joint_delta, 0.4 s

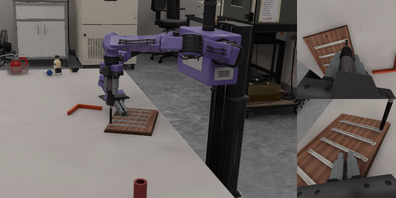R joints 77 30 76 80 -19 -50 105, 509 36 33, -15 84 -53, 99 17 0, 10. L joints 107 25 72 70 76 102 -135, 602 138 174, 0 0 -100, 57 -82 0, 32. Torso joints 677. Base. Camera 1130 1771 667, -38 -88 -29, -92 39 4

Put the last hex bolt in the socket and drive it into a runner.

R499497498495500498501500 L496499500497501497499490 B500500500
